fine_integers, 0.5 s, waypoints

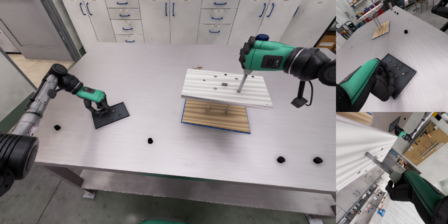R 625 -184 273, 99 8 -10, -10 98 -16, 0, tips 35 64 102, 20 38 67, 5 36 67, -9 33 63, -22 31 60. L 540 357 4, -17 -6 -98, -21 98 -2, 0, tips 18 -41 105, 19 -54 107, 6 -45 63, -10 -43 56, -22 -41 51. Base. Head 6 39. Camera 157 10 490, 66 8 -75, 11 -99 -2
62518,-18409,27335,-1995,16546,-579,0,3491,6388,10246,1980,3794,6741,539,3647,6732,-927,3268,6271,-2195,3125,6010,53966,35709,361,3114,-29439,640,0,1785,-4098,10501,1933,-5383,10691,647,-4533,6300,-993,-4293,5569,-2194,-4142,5075,0,0,0,1094,6782

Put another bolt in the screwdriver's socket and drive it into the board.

62643,-18390,27136,-1998,16591,-578,0,3438,6523,10159,2078,4395,5743,500,4444,6024,-1029,4282,5291,-2280,4152,4802,54021,35220,1106,3509,-28953,865,0,1832,-4456,10323,1996,-5000,10476,646,-4536,6292,-1002,-4308,5532,-2155,-4120,5128,-9,19,1,1112,6782
